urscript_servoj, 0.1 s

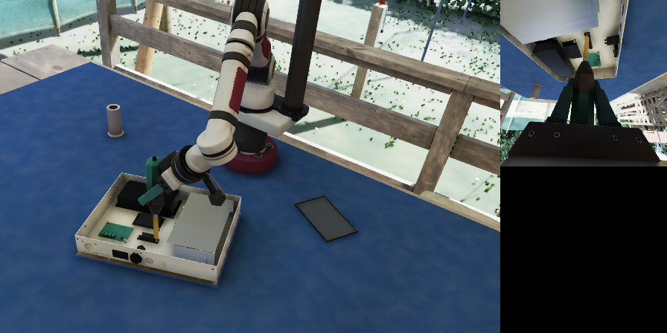R joints -23 43 86 -63 85 106, 433 24 148, 2 -64 -77, 100 4 0, 34. Camera 969 546 768, -71 -39 -58, -54 84 9
servoj([-0.3933, 0.7495, 1.5050, -1.0997, 1.4816, 1.8426])
rq_move(147)

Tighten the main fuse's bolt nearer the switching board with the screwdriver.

servoj([-0.3732, 0.7239, 1.4929, -1.1183, 1.5136, 1.7962])
rq_move(255)
